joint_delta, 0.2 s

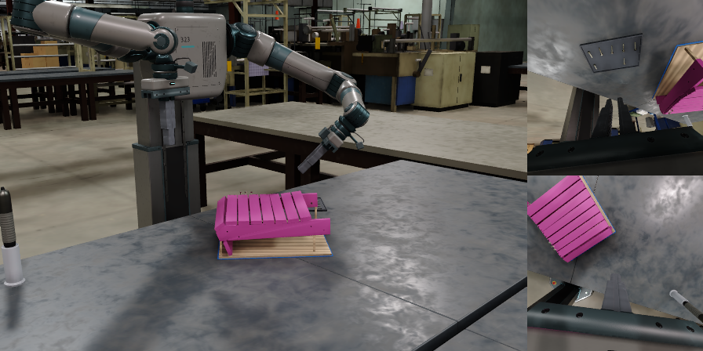R joints 116 64 -122 118 -84 77 40, 508 -380 313, 0 0 -100, 18 -98 0, 0. L joints 53 47 -73 94 109 -82 88, 460 184 133, -48 -50 -72, 75 -66 -4, 13. Torso joints 811. Base. Camera 1766 -1171 582, -72 65 -24, 67 74 -1

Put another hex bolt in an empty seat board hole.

R500499500499501501500501 L445509517363586458327500 B500500500
